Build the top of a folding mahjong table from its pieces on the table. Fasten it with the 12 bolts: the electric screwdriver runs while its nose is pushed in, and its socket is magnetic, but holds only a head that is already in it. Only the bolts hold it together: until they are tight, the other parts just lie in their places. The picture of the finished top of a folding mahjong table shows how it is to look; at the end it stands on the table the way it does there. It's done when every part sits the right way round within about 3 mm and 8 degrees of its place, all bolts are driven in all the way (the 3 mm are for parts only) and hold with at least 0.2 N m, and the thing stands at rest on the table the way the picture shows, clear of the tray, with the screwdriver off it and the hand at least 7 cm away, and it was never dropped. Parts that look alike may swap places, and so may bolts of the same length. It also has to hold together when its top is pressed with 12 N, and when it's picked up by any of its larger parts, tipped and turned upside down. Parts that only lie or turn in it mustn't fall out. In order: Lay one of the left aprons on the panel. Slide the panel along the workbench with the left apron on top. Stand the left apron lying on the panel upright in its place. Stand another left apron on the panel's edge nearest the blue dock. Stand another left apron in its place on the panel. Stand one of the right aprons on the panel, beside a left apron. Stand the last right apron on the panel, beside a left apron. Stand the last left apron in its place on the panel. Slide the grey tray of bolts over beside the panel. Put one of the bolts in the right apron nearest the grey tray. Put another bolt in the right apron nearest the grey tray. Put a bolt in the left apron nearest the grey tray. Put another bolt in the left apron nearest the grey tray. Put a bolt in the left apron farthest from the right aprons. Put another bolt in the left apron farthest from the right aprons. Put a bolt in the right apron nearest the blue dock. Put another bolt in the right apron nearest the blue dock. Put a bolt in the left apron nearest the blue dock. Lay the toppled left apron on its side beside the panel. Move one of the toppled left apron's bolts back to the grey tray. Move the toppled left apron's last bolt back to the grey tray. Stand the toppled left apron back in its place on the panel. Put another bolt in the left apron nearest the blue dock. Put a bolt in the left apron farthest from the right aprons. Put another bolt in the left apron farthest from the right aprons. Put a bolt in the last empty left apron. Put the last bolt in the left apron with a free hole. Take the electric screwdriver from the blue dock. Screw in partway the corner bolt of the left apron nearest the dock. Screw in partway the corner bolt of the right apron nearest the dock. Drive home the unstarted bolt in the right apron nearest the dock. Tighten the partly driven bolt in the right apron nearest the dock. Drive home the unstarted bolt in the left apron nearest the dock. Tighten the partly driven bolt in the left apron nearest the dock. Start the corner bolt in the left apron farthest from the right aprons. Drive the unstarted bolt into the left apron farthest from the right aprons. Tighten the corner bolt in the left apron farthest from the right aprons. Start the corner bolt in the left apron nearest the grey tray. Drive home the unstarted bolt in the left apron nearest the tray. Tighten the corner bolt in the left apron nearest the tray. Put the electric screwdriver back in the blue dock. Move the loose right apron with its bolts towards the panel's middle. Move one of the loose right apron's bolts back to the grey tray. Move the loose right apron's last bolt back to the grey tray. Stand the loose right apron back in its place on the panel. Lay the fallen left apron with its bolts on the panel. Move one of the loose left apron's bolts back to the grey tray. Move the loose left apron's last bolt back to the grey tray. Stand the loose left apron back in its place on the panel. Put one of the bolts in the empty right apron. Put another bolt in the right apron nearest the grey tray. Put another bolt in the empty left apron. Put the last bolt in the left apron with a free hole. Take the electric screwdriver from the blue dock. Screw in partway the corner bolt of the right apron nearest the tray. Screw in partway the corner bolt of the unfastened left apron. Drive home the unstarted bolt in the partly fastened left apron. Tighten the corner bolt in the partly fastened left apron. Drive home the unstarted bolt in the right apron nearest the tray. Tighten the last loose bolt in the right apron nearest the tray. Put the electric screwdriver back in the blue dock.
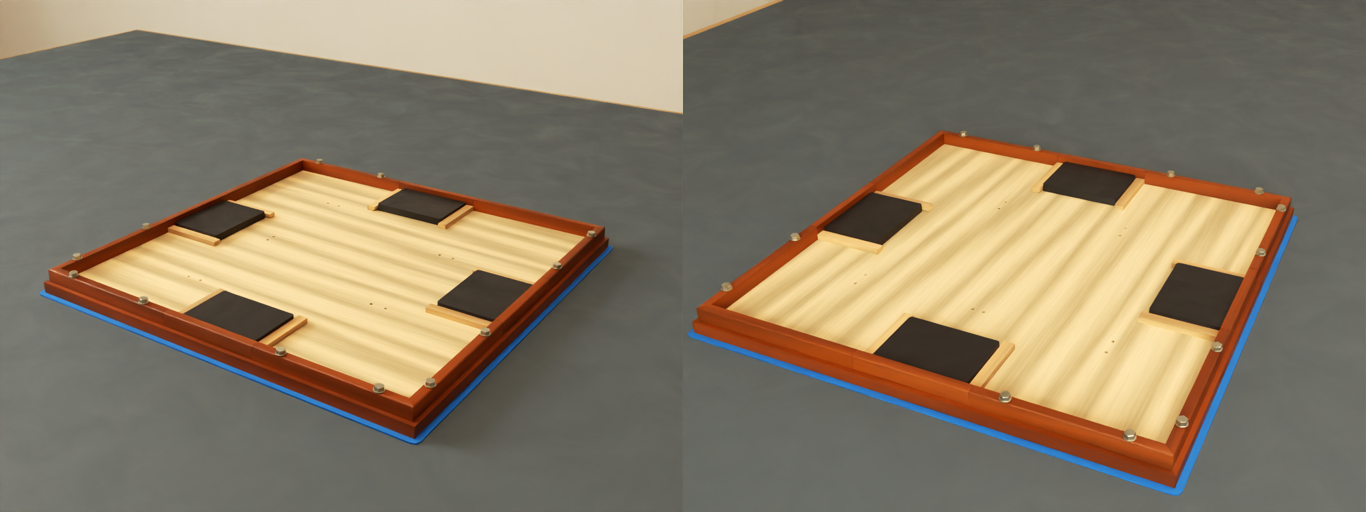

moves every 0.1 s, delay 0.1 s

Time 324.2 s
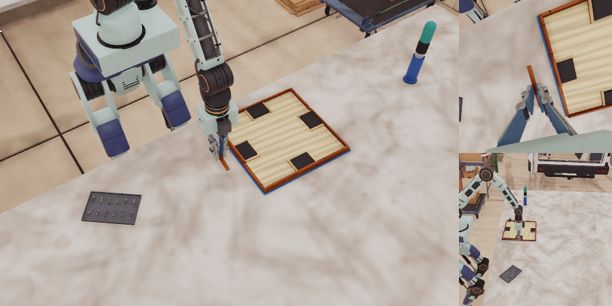C551 R496759461500600500588500547009e465620505

R537507526500497499500
R528510519500497499500
R518513511
R508514505
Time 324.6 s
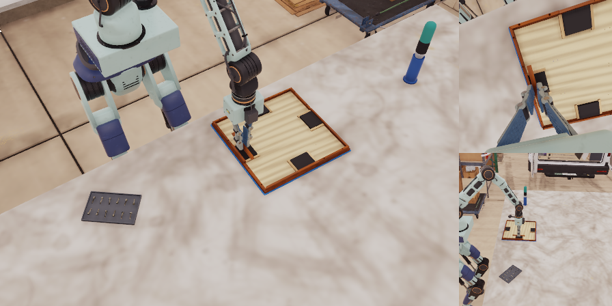C551 R510762471500600500586500551009e471623509

R502511501
R500507500
R500504499
hold
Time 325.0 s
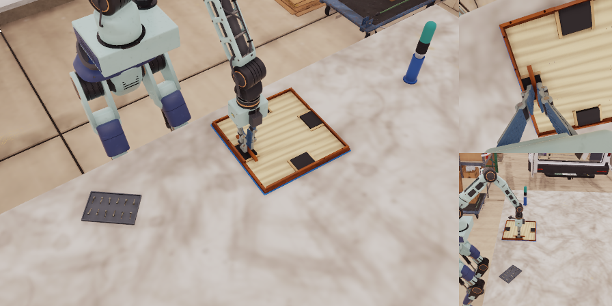C551 R512767472500600500586500551009e474626507

R500500500
hold
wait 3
R500500500500499500514
R500500500500499500509
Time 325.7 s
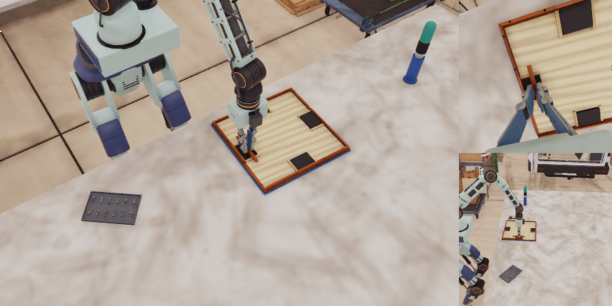C551 R512768472500600500586500552012e474626507

hold
hold
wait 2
R500499500
R500496500
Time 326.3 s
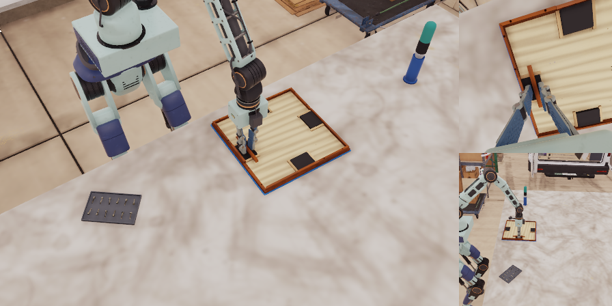C551 R512768472500600500585500552018e474626507

R500492500500499500504
R500488500500496500500
R500488500500490500514
R500491500500481500500
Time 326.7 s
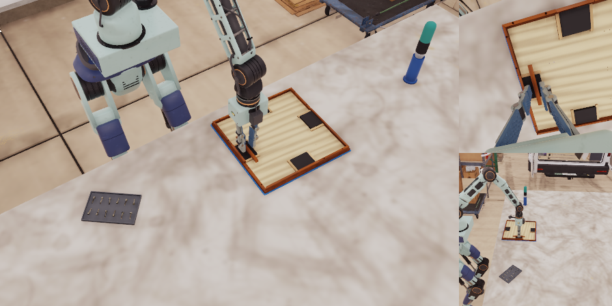C551 R512764472500600500584500554022e472624508

R499496499499473500525
R498501499499466500500e494499493
R499503499500463500530
R499503499500462500500
